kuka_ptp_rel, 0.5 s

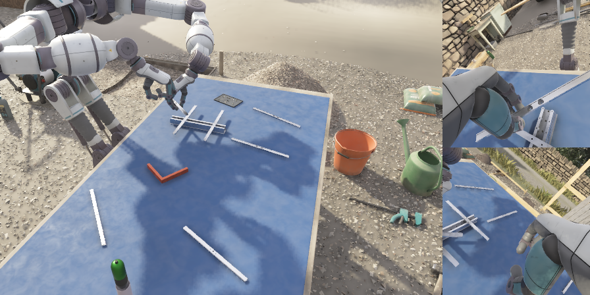R joints 118 77 -100 127 64 -57 44, 616 -300 284, 0 0 -100, 97 26 0, 14, tips 24 34 134, 26 82 135, 9 54 93. L joints 103 29 -100 97 117 -62 -76, 571 -54 124, 1 -1 -100, 67 74 0, 10, tips 22 -42 153, 34 -72 155, 9 -72 155. Torso joints 486. Base. Camera 1240 -1421 968, -24 77 -59, 95 31 2

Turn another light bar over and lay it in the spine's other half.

R: PTP_REL {A1 -0.07, A2 -0.03, A3 -0.06, A4 0.00, A5 -0.08, A6 0.03, A7 0.06}
L: PTP_REL {A1 -1.06, A2 -8.53, A3 -0.94, A4 -6.00, A5 0.49, A6 -16.23, A7 -23.72}
L: GRIP(0.0)
